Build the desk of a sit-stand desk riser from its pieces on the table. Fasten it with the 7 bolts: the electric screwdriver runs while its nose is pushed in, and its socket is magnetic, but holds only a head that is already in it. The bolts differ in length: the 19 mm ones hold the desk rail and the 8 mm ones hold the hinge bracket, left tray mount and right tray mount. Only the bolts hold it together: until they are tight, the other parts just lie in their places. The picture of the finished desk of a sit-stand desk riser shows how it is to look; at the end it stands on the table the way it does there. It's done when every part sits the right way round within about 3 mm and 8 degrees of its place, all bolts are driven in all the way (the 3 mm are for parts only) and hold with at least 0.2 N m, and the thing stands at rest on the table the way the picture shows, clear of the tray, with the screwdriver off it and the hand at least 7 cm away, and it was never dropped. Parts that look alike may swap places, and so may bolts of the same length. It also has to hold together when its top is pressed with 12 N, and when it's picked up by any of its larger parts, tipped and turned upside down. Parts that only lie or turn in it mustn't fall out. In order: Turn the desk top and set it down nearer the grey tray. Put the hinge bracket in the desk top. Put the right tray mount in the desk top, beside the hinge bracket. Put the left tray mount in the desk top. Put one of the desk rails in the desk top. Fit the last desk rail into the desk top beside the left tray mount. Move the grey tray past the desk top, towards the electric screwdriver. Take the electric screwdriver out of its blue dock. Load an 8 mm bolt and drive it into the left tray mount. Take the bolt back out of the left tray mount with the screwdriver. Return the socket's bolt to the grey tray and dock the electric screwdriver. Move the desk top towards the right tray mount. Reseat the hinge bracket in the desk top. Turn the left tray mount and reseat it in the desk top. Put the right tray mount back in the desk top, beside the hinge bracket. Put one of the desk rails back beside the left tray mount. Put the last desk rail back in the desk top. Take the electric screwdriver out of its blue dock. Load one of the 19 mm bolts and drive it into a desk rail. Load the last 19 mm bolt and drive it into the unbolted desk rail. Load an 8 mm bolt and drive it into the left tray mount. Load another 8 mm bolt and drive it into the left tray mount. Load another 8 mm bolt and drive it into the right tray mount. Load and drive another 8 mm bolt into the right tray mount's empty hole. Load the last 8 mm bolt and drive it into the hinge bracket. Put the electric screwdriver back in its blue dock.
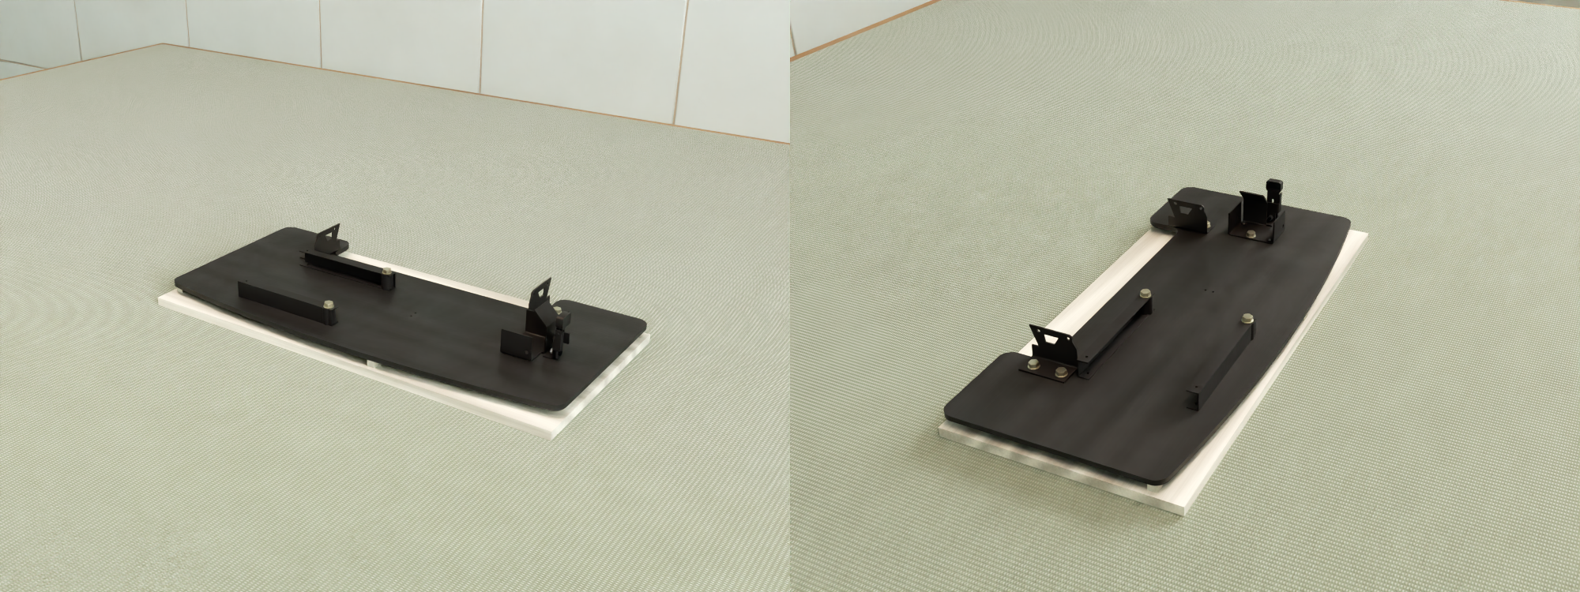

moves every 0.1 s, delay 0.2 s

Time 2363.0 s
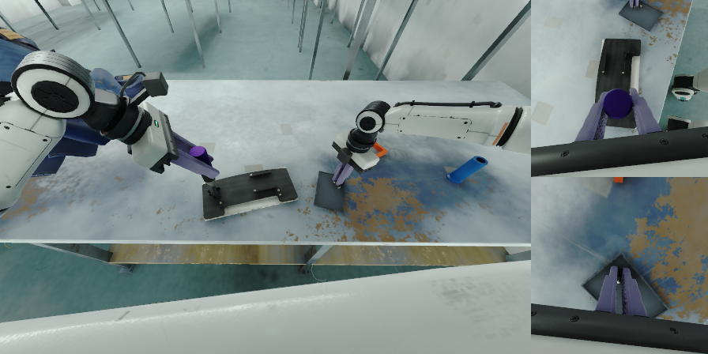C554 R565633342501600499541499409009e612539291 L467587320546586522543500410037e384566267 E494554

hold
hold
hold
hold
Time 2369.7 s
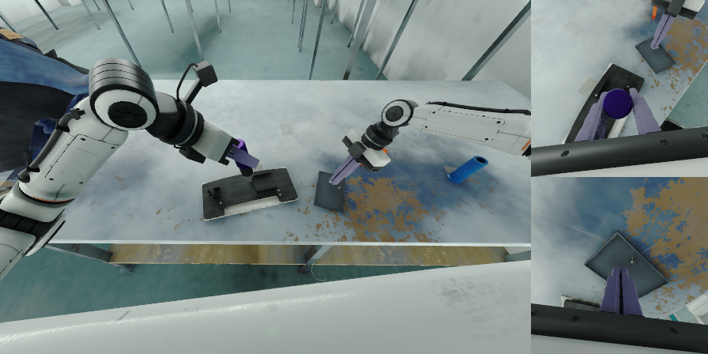C554 R559628338468594491533502406002e620543282 L490585325547581535573486433037e402571280 E494554

R485495493493506523500e502514494 L546492510496476490500
R490496494495504518500 L544493508497476490500
R494497495496503512500 L541496507497478490500
R496498497 L535504507498484492500
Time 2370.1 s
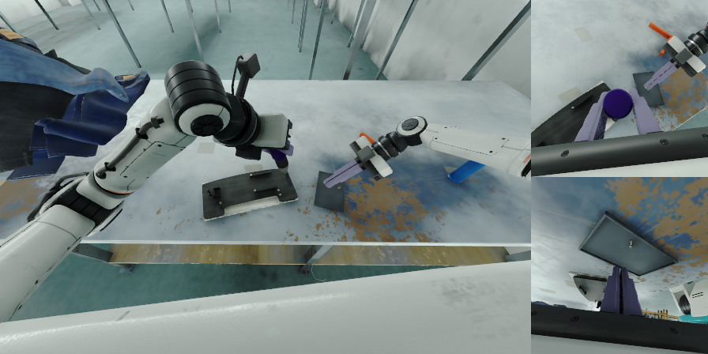C554 R552626334432572485522501403002e622550278 L510581329543577547589472464037e423573288 E494554

L526512506498490495500
R499500500500500500500 L515514504499495497500
L508512502
L504509500
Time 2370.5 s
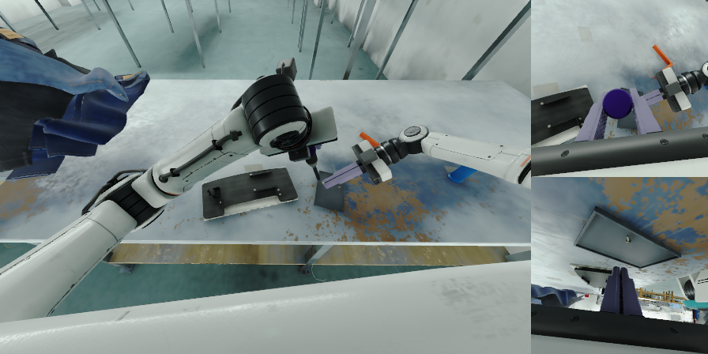C554 R549625332422561485519500402002e622552277 L527581333537574556591460492037e441574290 E494554

L502505500
hold
L500501500
hold
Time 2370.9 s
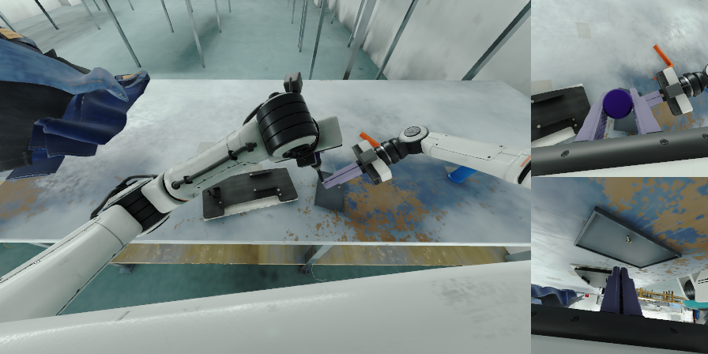C554 R549625332422561485519500402002e622552277 L531586333537574557591458495037e442576288 E494554

R501499500
hold
hold
hold
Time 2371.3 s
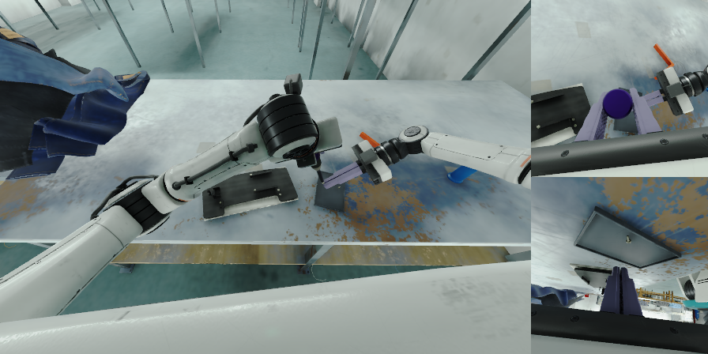C554 R549625332422561485519500402002e622552277 L531587334537574557591458495037e442576288 E494554

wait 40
L501499499
L502501499
L503502499
hold
L501500500
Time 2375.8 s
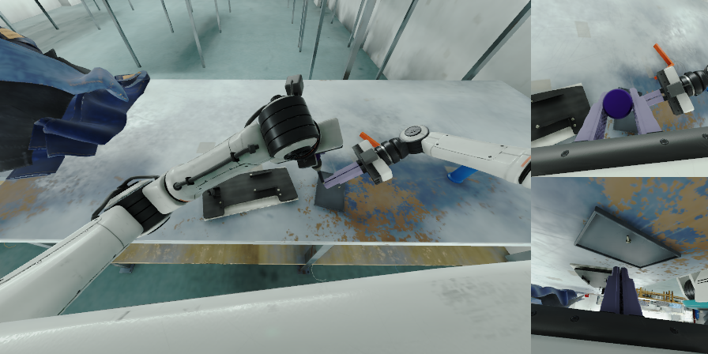C554 R549625332422561485519500402002e622552277 L532587333537574557591458495037e443576288 E494554

L501501500
hold
L500500500
L500500500
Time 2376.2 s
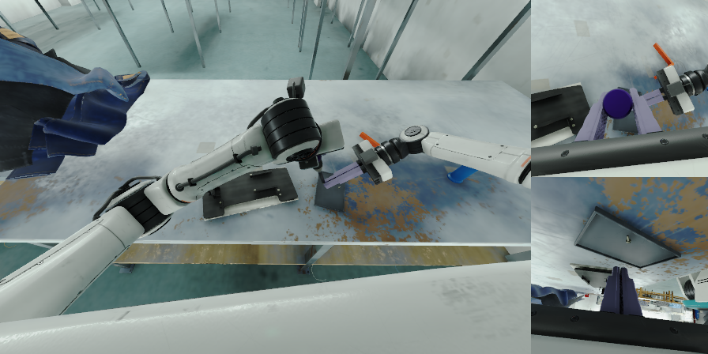C554 R549625332422561485519500402002e622552277 L533588333537574556591458495037e443576288 E494554

L500501500
hold
L500500500
L501500500
L501501500
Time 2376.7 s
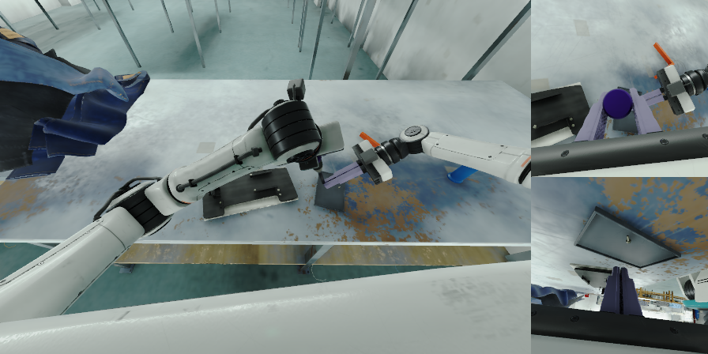C554 R549625332422561485519500402002e622552277 L533588333537574556591458495037e443576288 E494554

hold
L500500500
L500500500499498500500
L499501500497494500500
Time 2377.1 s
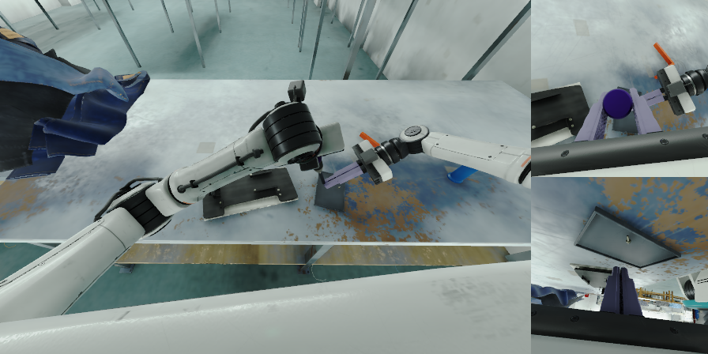C554 R549625332422561485519500402002e622552277 L533589333537574557591458495037e443577288 E494554

L499500500496492499500
L498500499496492499500
L499500499499496500500
L501499499502505501500
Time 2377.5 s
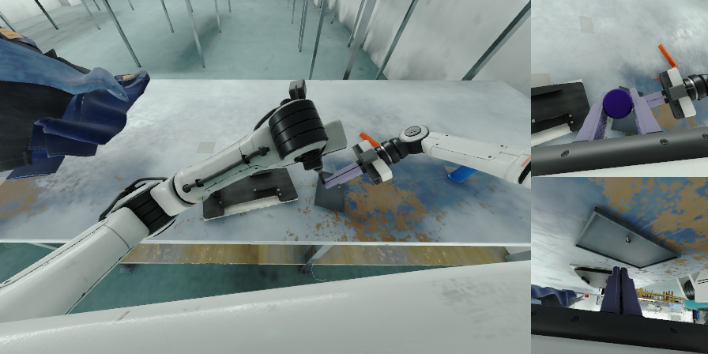C554 R549625332422561485519500402001e622552277 L533589334533576556591458503037e446576287 E494554

L502498499505511501500
L502498499506514501500
L502498499505513501500
L502499500504510501500e487497501
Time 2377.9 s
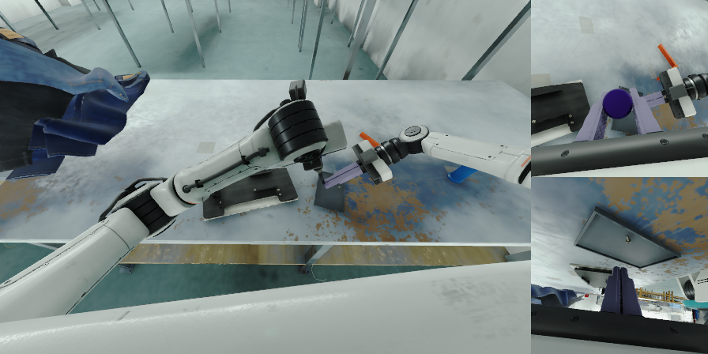C554 R549625332422561485519500402001e622552277 L533589333535574557591458498037e444577287 E494554

R500500500 L501500500501504500500
L500501500497495500500
L499501500495490499500
L499501500495489499500
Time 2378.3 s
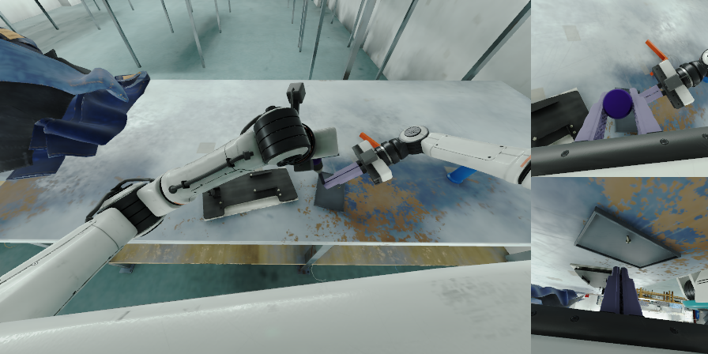C554 R550625332422561485519500402002e622552277 L534589333543571556590460483037e439577287 E494554

L498501499496491499500
hold
hold
hold
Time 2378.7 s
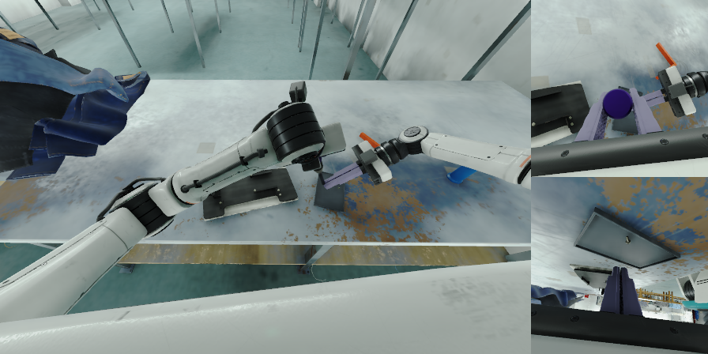C554 R550625332422561485519500402001e622552277 L533590334535575556591459498037e445577287 E494554

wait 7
L500500500
hold
hold
hold
hold
hold
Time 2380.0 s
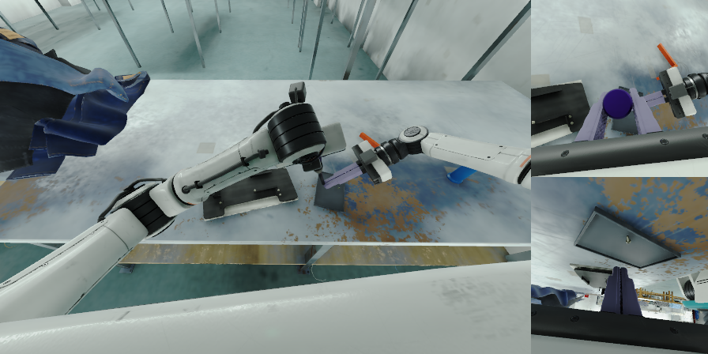C554 R549625332422561485519500402001e622552277 L533590334535575557591458500037e445577287 E494554

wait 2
R500500500500500500514
R500500500500500500511
hold
R500500500
hold
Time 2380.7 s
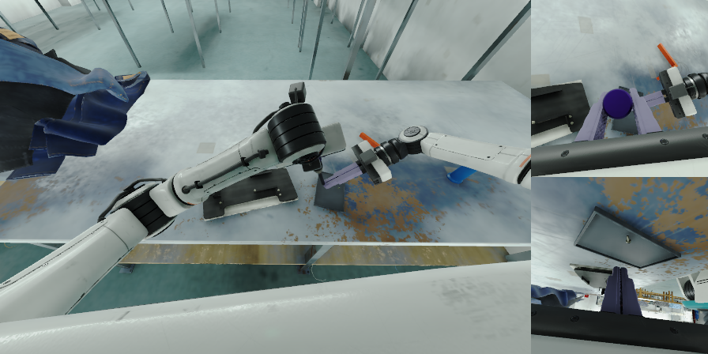C554 R549625332422561485519500402011e622552277 L533590333535575556591458500037e445577287 E494554

R503498500
R507495500500500500510
R511494501
R514494502
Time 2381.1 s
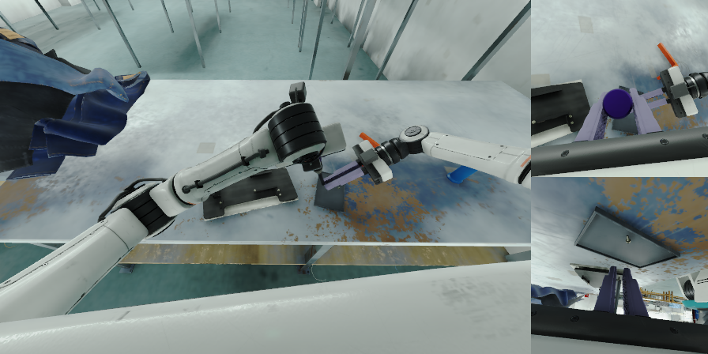C554 R550624332422561485519500402012e622552277 L533590334534575556591458500037e445577287 E494554

R510496502
hold
hold
hold
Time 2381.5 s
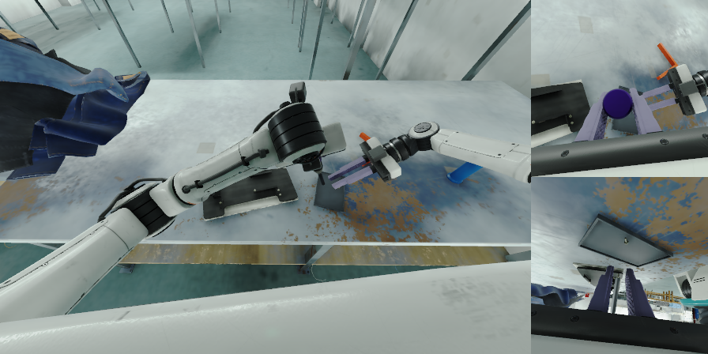C554 R555622333422561485519500402022e623551276 L533590334535575556591458500037e445577287 E494554

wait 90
L500497500
L500489500
L496482499
L484480495500503503500
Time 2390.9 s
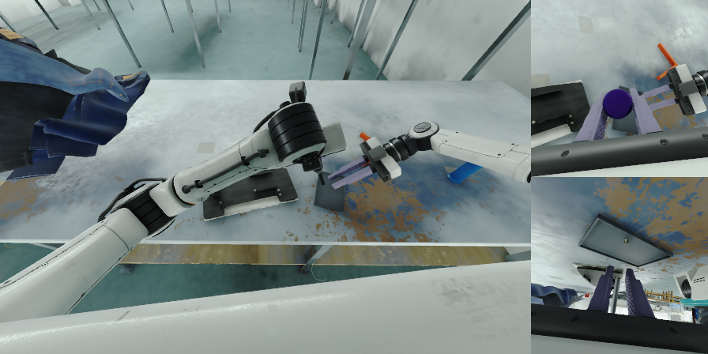C554 R555623333422561485519500402022e623551276 L533590334535575556591458500037e445577287 E494554

R498499500500500500478 L470484493501506506500
R489495499 L460491491501508507500
R479491497 L454498490500509508500e462498499
R468488496500501500500 L453501488500509509500e458494498
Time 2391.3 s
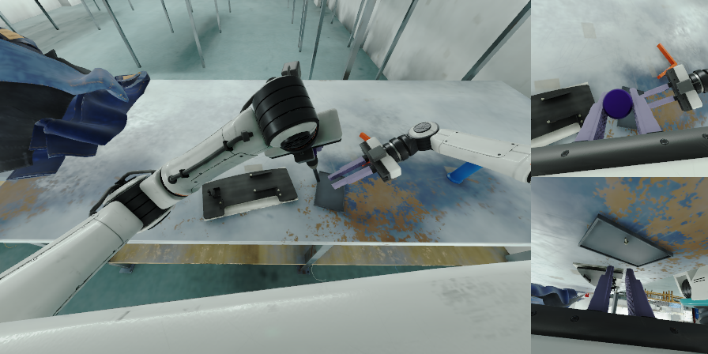C554 R554622333422561485519500402022e623551276 L526582332534576555593462495037e441573290 E494554

R460487496500502499500 L454502488501509509500e453486499
R455487495 L455502488501509509500e452484496
R452488494500502499500 L454502489500509509500e451480493
R452492493 L454502489500509509500
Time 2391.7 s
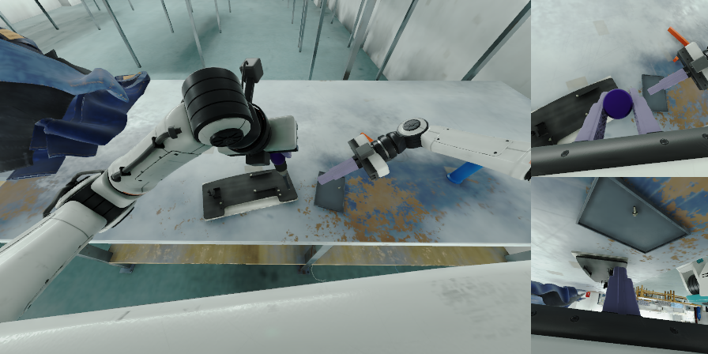C554 R541618332422561486517499402000e622549277 L506582327531580552595474482037e423571289 E494554

R452496493500501500500e488499515 L454502489500509509500
R453498493500502500500 L454502489500509509500
R454499493 L455502490500509509500
R454499493501501499500 L459503490500508508500
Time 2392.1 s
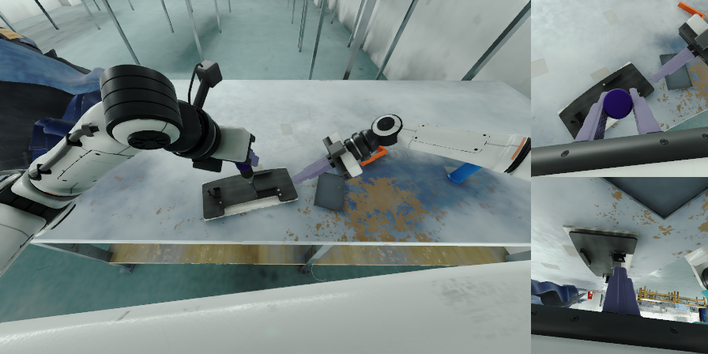C554 R520614329423562487516499401000e618549283 L486583322528583548594487468037e403565284 E494554

R453499495501502499500 L466505492500507507500
R453501496e472497523 L479508496500504504500
R453505495500502499500 L492510499500501502500
R454511496 L498509500
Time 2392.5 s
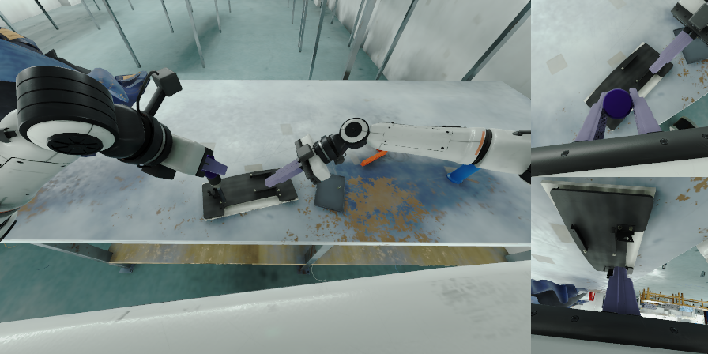C554 R502614326423563489514500401000e609549292 L470584319524586546591497458037e388562273 E494554

R458517495 L500507499
R467520496500501500500 L500503500
R478522497
R490520499500501500500
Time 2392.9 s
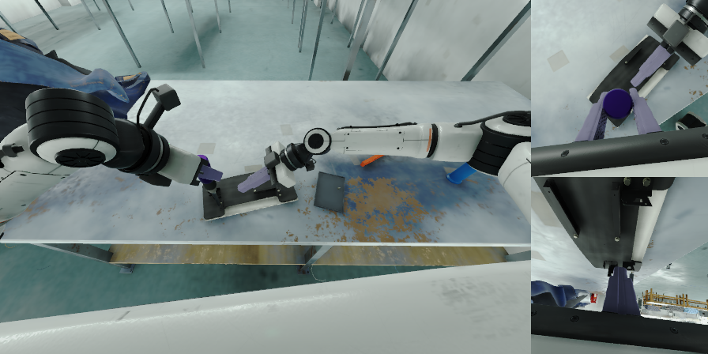C554 R479619324424564490512499401000e594551302 L466590318522586545590500456037e386564270 E494554

R497517500
R500510500
R501505500
R501502501
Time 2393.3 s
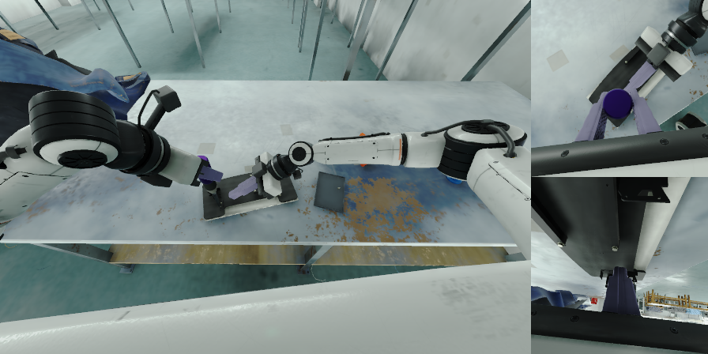C554 R473627324424564491511499401000e588556303 L466590318523586545590500456037e386564270 E494554

hold
hold
hold
hold
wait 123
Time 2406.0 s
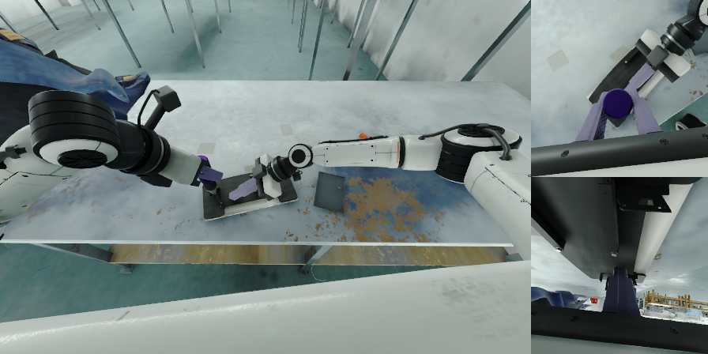C554 R472629324424564491510499401000e588557303 L466590318523586545590500456037e386564270 E494554

hold
hold
hold
hold
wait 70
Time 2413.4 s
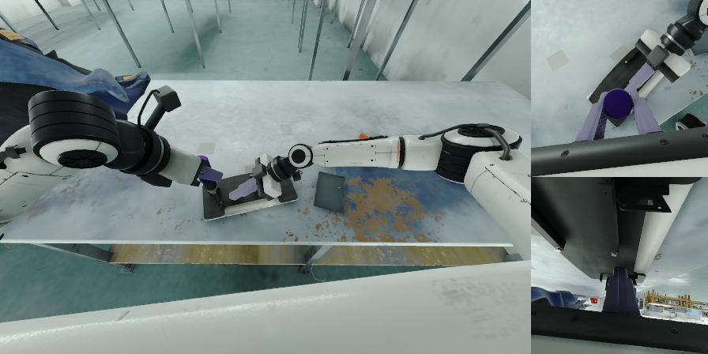C554 R472629324424564491510499401000e588557303 L466590318523586545590500456037e386564270 E494554

hold
hold
hold
hold
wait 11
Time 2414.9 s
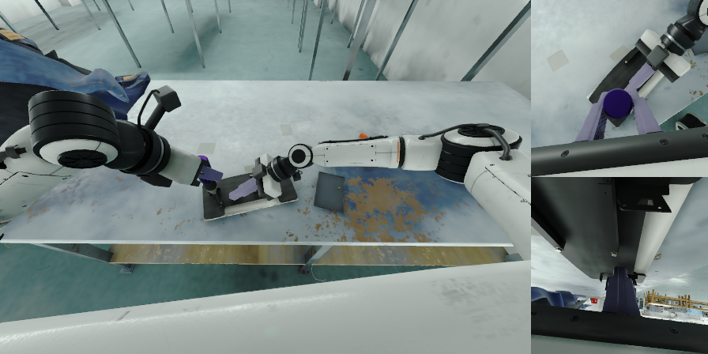C554 R472629324424564491510499401000e588557303 L466590318523586545590500456037e386564270 E494554

hold
hold
hold
hold
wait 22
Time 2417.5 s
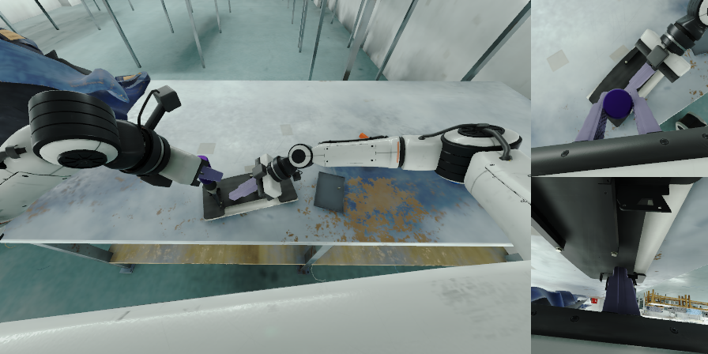C554 R472629324424564491510499401000e588557303 L466590318523586545590500456037e386564270 E494554

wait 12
L500500500
L500501500
L500503500
L500503500
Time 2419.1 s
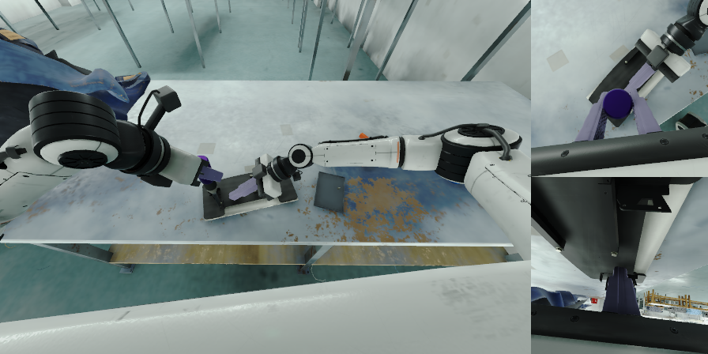C554 R472629324424564491510499401000e588557303 L466590318523586545590500456037e386564270 E494554

L500503500
L500503500
L500504500
hold
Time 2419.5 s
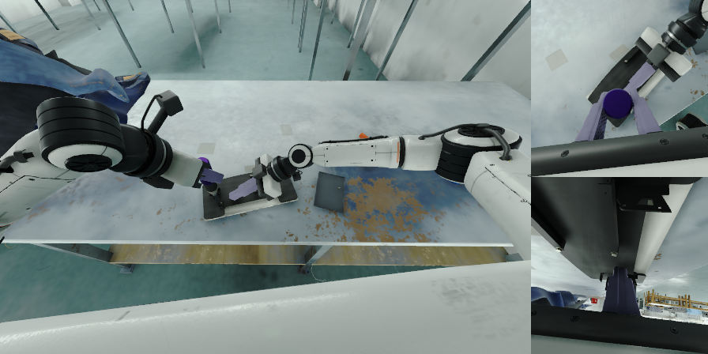C554 R472629324424564491510499401000e588557303 L466592318523586545590500456037e386565270 E494554

L499501499
hold
L500500500
L500500500
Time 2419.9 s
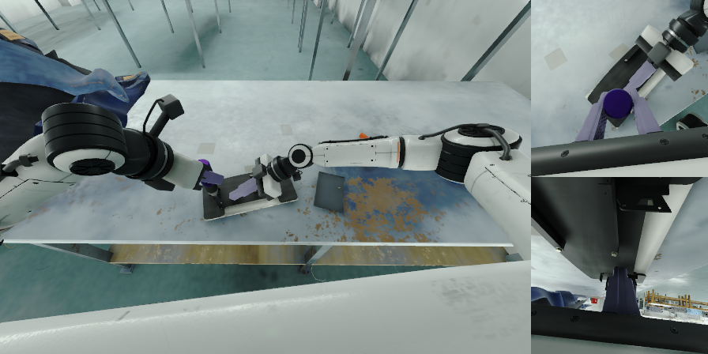C554 R472629324424564491510499401000e588557303 L466593318523586545590500456037e386566269 E494554

L500501500
hold
L500501500
hold
L500501500
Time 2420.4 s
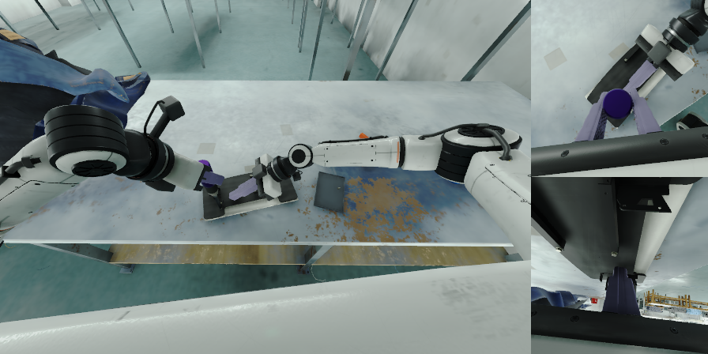C554 R472629324424564491510499401000e588557303 L466594318523586545590500456037e385566269 E494554

L500501500
L500501499
hold
L500500500
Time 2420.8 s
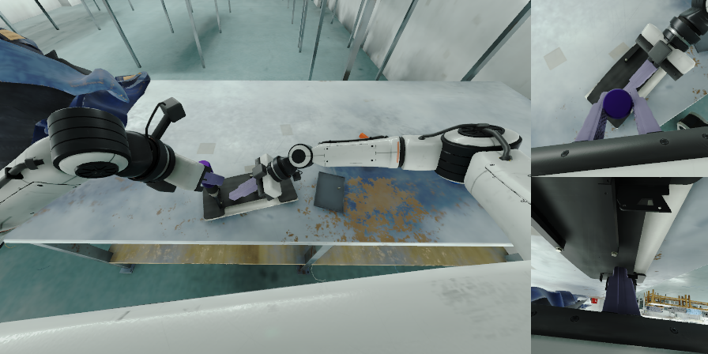C554 R472629324424564491510499401000e588557303 L466594318522586545590500456037e385566268 E494554

L500500500
hold
hold
hold
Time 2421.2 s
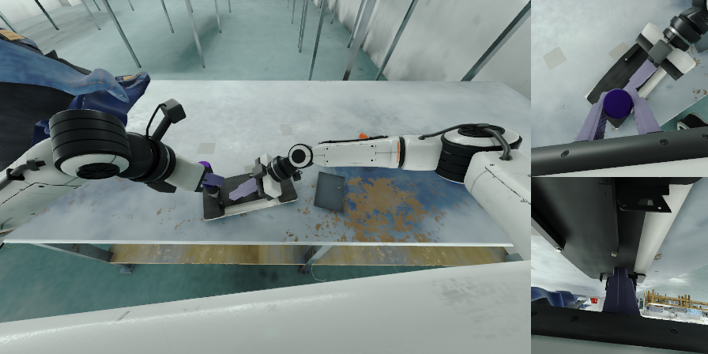C554 R472629324424564491510499401000e588557303 L466595318522586545590500456037e385567268 E494554

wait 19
L500501500
L500505500
L500508499
L500509499
L500507500
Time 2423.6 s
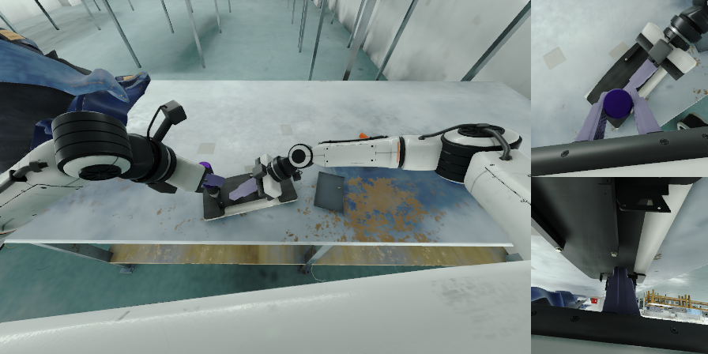C554 R472629324424564491510499401000e588557303 L466596318522586545590500456037e385567268 E494554

hold
hold
hold
hold
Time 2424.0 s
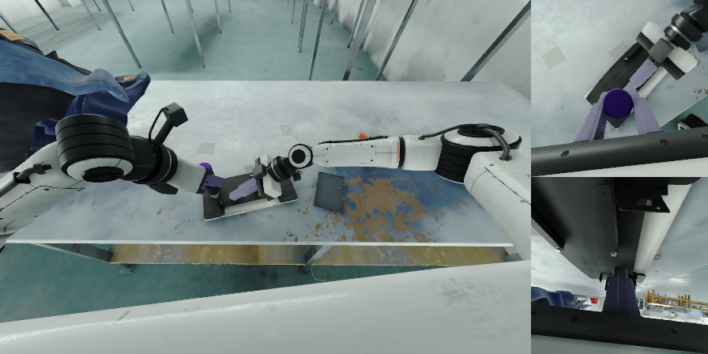C554 R472629324424564491510499401000e587557303 L466596318522586546590500456037e385567268 E494554

hold
hold
hold
L500506500
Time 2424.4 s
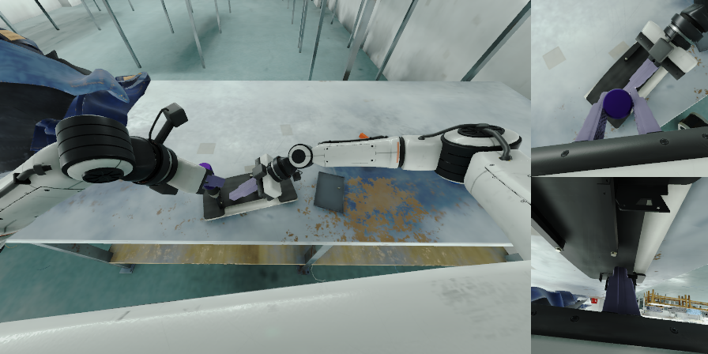C554 R472629324424564491510499401000e588557303 L466596318522586546590500456037e385567268 E494554

hold
hold
L500507500
hold
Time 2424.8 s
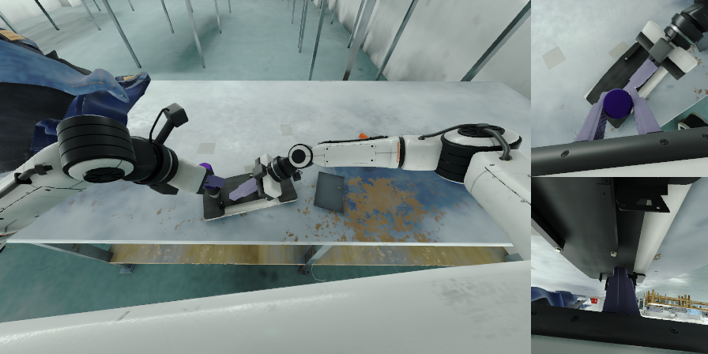C554 R472629324424564491510499401000e588557303 L466596318522586545590500456037e385567268 E494554

hold
hold
hold
hold
